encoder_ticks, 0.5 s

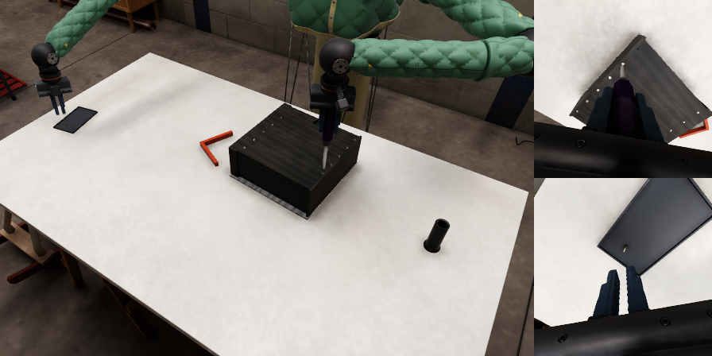R joints 72 60 -90 60 -86 60 115, 881 -711 837, 19 7 -98, -88 46 -14, 11. L joints 79 59 -80 115 85 -93 -99, 700 299 1065, 0 0 -100, 43 -90 0, 27. Torso joints 755. Base. Camera 1524 628 1758, -59 -38 -71, -54 84 0
2862,2728,1023,2733,1072,2733,3361,11,2951,2723,1139,3358,3017,990,920,27,755,0,0,2048

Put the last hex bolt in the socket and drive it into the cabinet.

2842,2718,1033,2711,1090,2705,3706,9,2952,2723,1140,3357,3019,989,919,18,755,0,0,2048
